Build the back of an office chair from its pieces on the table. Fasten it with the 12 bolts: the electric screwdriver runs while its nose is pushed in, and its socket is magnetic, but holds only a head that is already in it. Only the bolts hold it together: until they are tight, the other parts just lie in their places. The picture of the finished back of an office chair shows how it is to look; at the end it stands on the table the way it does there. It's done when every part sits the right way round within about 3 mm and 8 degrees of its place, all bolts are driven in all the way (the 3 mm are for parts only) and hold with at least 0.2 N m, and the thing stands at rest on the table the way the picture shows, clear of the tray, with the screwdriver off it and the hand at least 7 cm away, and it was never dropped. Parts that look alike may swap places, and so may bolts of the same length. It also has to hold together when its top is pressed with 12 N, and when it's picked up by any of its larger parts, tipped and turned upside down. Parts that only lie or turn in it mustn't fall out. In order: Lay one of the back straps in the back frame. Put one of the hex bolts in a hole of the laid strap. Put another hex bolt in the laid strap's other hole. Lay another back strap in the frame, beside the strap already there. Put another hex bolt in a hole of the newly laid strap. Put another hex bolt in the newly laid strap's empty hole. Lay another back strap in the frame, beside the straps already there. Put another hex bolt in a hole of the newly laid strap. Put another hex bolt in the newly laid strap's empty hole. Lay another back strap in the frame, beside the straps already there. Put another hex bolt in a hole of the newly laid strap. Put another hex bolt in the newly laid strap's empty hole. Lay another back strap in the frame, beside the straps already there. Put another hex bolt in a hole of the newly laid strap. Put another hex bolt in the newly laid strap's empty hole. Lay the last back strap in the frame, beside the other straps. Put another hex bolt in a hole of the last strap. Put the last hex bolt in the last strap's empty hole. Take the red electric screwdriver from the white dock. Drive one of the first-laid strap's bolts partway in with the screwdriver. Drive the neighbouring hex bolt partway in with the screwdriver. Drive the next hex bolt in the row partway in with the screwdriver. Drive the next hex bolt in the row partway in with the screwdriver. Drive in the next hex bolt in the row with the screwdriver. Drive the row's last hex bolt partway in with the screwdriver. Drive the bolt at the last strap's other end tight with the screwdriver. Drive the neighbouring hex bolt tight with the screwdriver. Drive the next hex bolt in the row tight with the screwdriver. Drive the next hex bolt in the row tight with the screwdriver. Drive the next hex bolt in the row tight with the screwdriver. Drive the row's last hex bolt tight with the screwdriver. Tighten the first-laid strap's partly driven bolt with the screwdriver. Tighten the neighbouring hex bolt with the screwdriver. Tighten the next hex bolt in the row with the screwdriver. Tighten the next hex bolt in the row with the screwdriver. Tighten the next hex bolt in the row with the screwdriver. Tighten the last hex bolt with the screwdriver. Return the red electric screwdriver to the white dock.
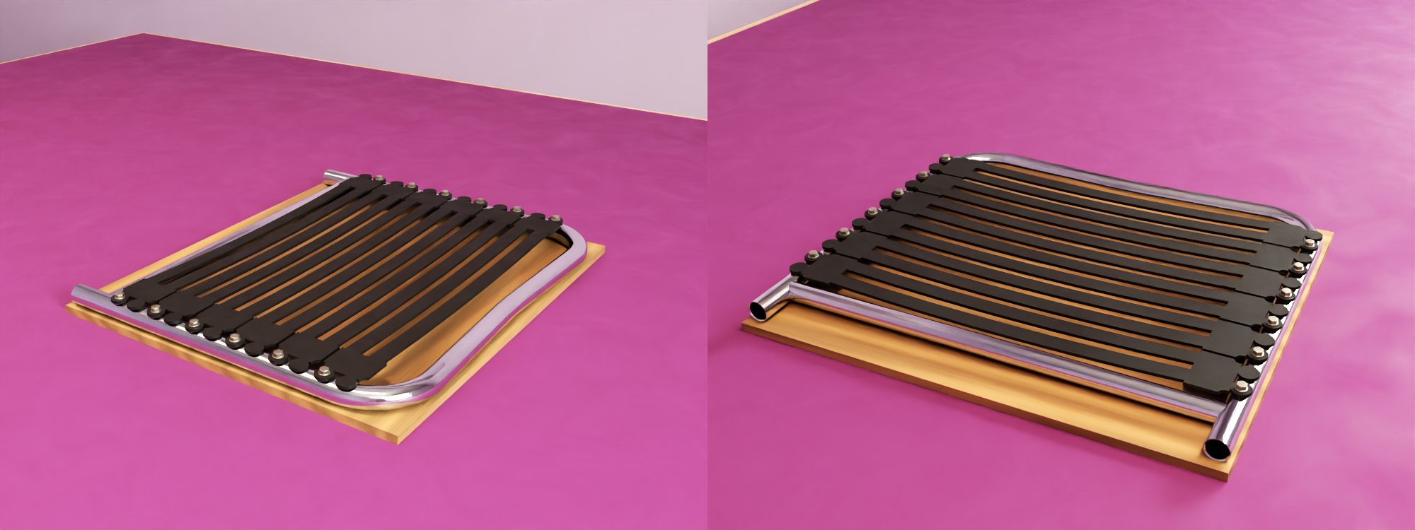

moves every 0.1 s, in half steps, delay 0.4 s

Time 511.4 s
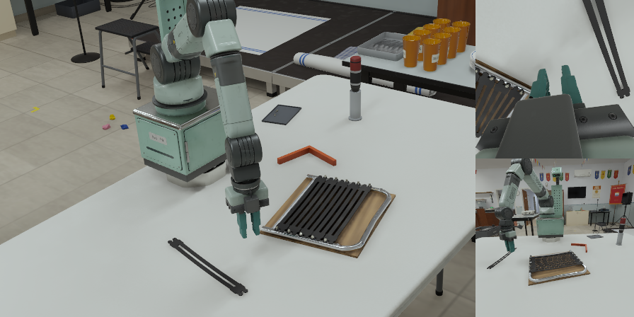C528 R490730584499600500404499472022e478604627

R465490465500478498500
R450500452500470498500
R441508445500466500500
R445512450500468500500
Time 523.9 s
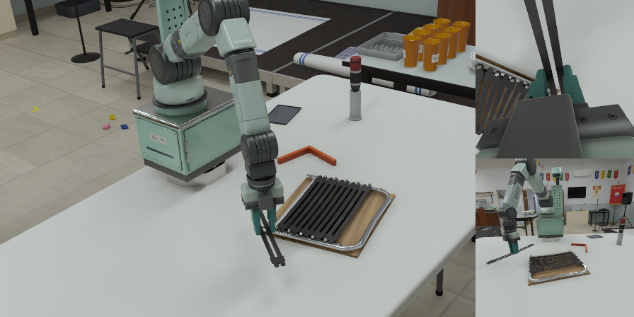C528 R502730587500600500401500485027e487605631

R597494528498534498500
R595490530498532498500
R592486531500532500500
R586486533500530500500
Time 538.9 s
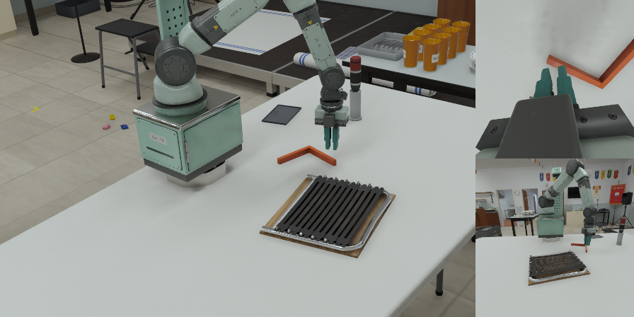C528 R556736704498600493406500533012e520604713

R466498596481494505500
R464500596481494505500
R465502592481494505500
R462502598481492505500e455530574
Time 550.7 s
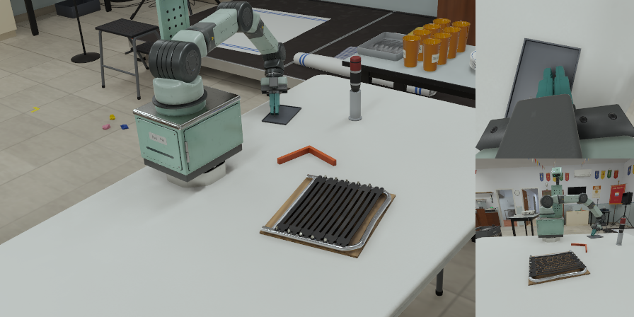C528 R519746792493576436401500511006e490649777

R525472425512514516500
R527474409514514518500
R530480405516514518500
R532484406518514517500
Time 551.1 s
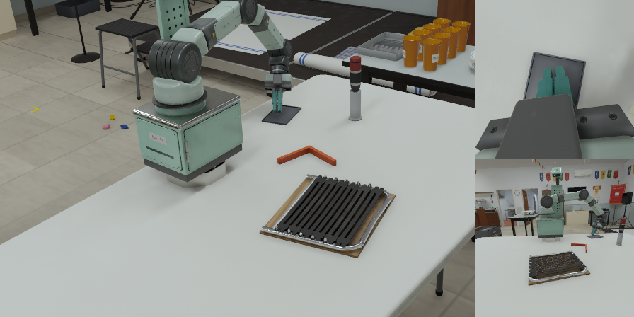C528 R522740784485579440401493515006e496638772

R532490406520516517500
R532494406520516515500
R529496407519514511500
R528496405519512509500
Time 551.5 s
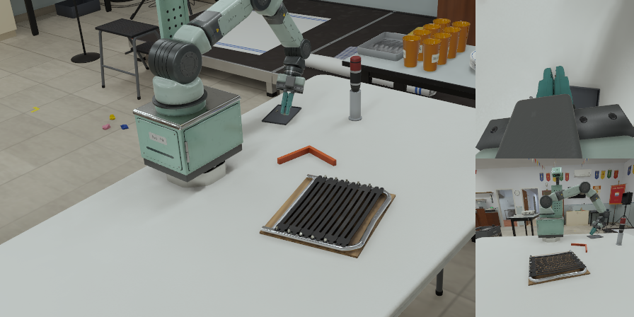C528 R528736765469582451405478524006e508626757

R526498405521512509500e545478399
R524500400521514507500
R524500400521514505500
R523498406522512503500
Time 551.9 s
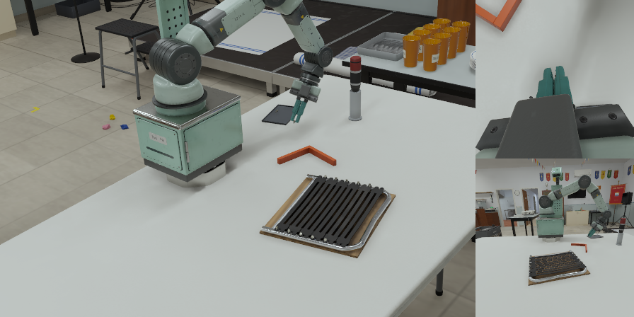C528 R534735745457584468411466529006e519619739

R524500400522512501500
R520502404522512499500
R518504402521512497500
R516500401521512497500
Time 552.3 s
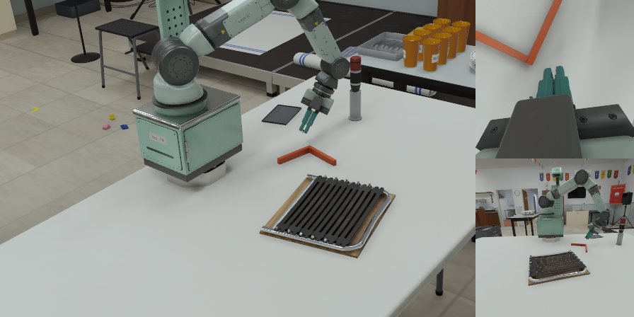C528 R540735724451586486415457531006e526616717

R516498401519512495500
R514498403519512493500
R510500402519512493500
R508500404518512490500
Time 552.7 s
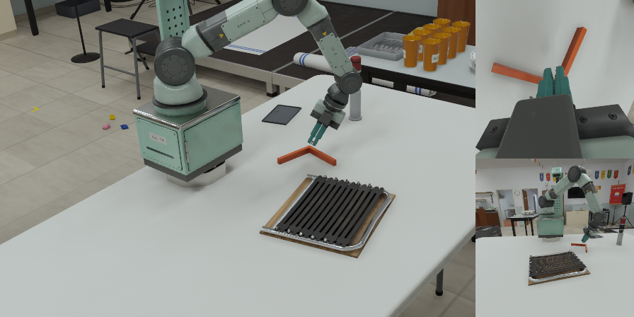C528 R544735703452588504417453531006e528615695

R508500400518512488500e474508397
R510500398516512488500
R509500394516512486500
R506500400514510486500
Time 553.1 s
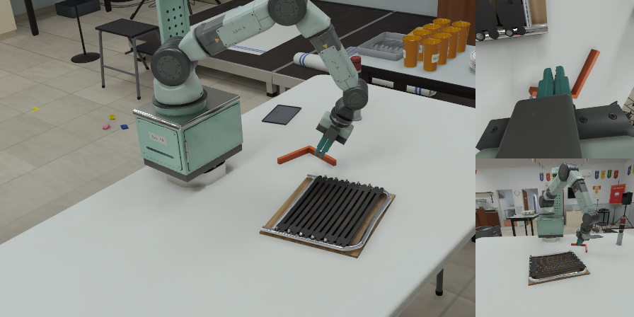C528 R546735683458588520418453532006e526615675

R501500395514512484500
R501500397512512484500
R499500395510512483500
R499504397509512481500
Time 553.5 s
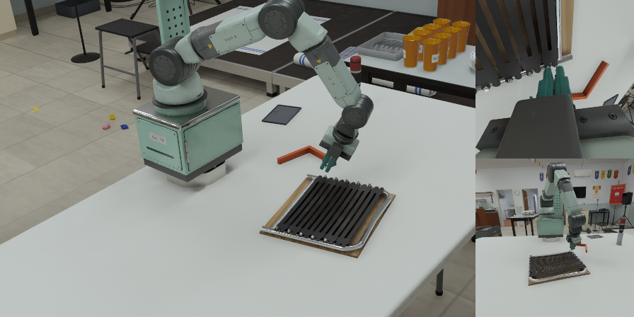C528 R548735663468589533416457534006e521617659

R497506396509512481500
R499504397507512481500
R495504396505512479500
R493504394503512478500
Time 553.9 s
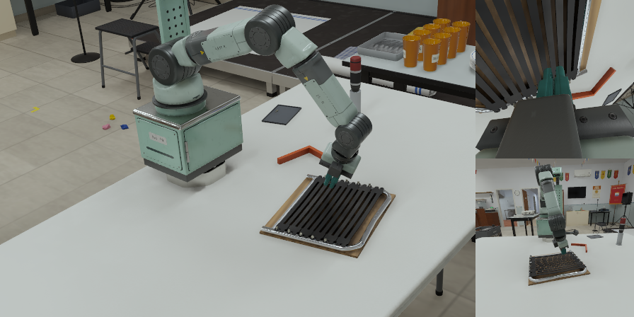C528 R548735642481588543415464537006e512621643

R492506398501514478500
R492510398501514478500
R488510397499512478500e446550454
R486508399497512479500
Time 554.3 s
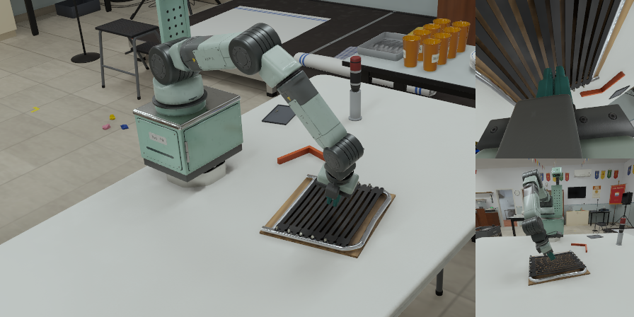C528 R547736620498588548413475543006e502628629

R485510407497512481500
R485512421496512483500
R488514442496508487500
R492512458497506492500
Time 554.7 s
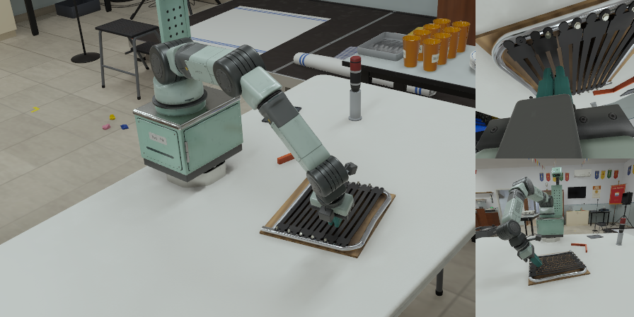C528 R544738595519586547415490552006e489639617

R497510479
R497510492498502498500
hold
hold
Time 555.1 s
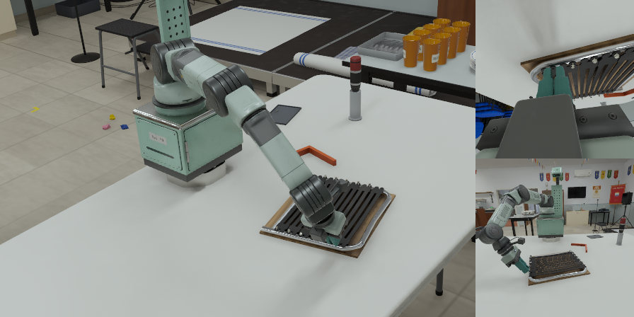C528 R542740582530585544418499557006e484648613

hold
hold
hold
hold
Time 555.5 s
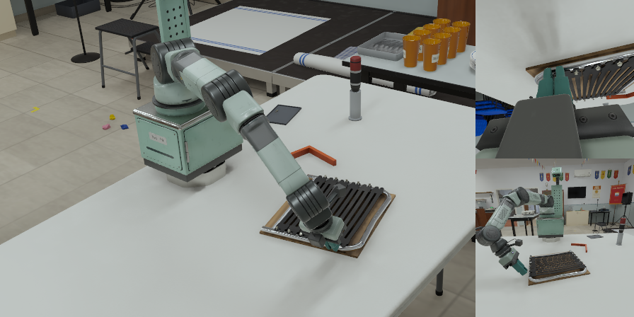C528 R542742581531585543419500558006e483650613

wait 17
R502502502
R508506511
R511510520
R510508518
hold
hold
hold
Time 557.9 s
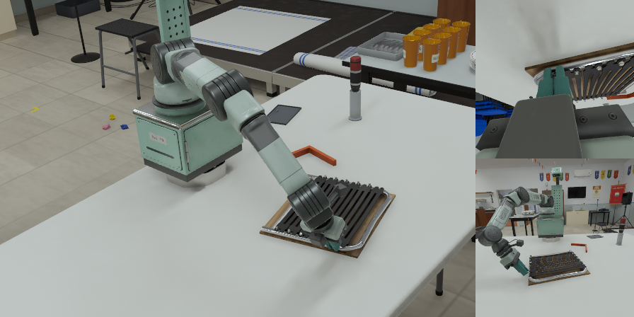C528 R543742583531585543419500558006e483649613

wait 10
R500502500
R500504500
R500506500
hold
R500504500
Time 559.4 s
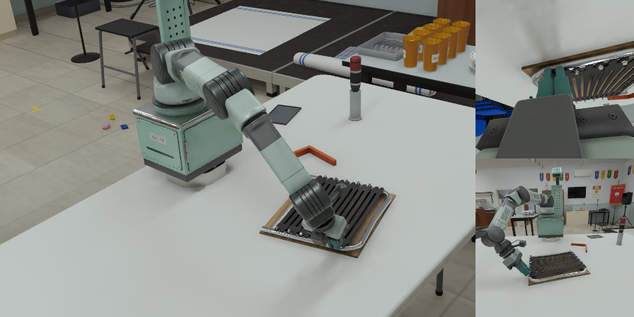C528 R543743584531585543419500558006e484649613

R500502500
hold
hold
hold
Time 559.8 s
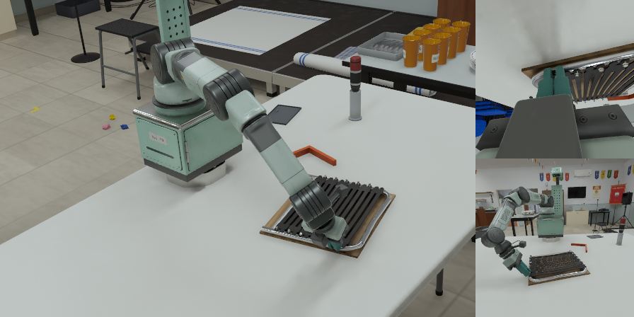C528 R543744584531585543419500558006e484649613

hold
hold
hold
hold
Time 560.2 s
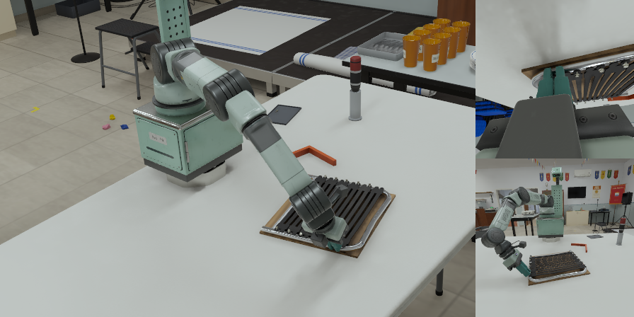C528 R543744584531585543419500558006e484649613

hold
hold
hold
hold
R498500498
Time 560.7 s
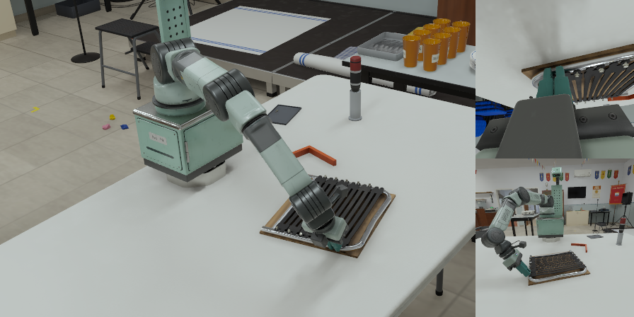C528 R543744584531585543419500558006e484649613

hold
hold
hold
hold
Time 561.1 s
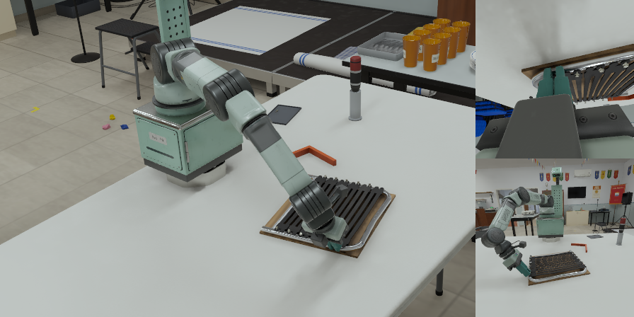C528 R543744584531585543419500558006e484649613

hold
R500500500500500500505
hold
hold
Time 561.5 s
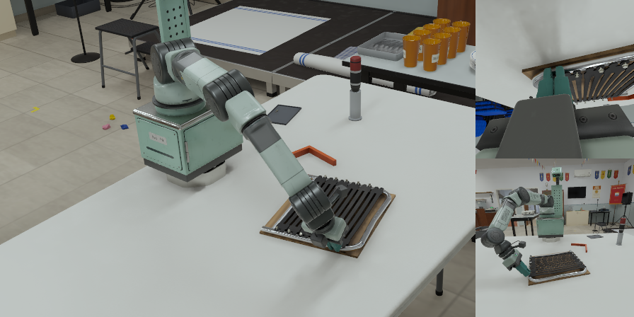C528 R543744584531585543419500558006e484650613

hold
hold
hold
hold
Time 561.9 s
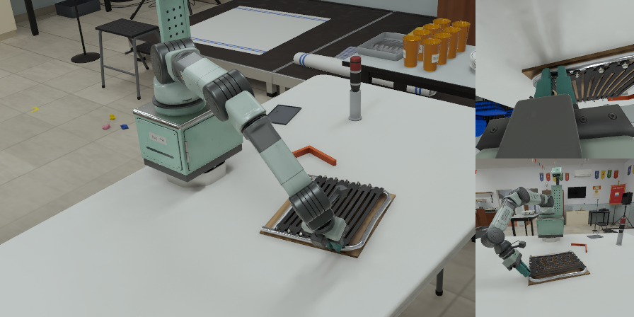C528 R543744584531585543419500558011e484650613

hold
hold
hold
hold
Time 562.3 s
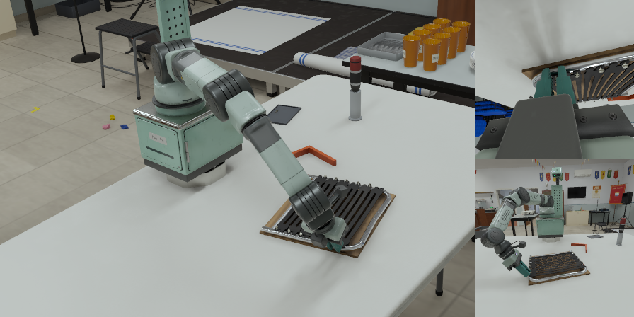C528 R543744584531585543419500558011e484650613

hold
hold
hold
hold
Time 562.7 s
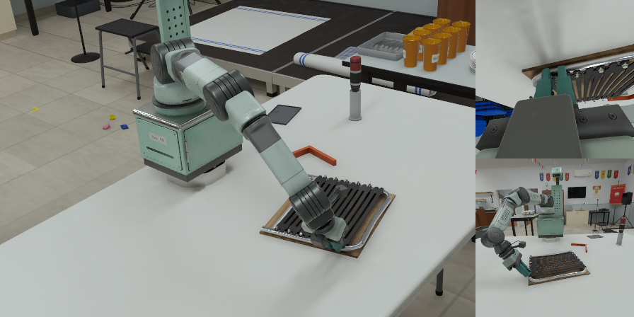C528 R543744584531585543419500558011e484650613

hold
hold
hold
hold
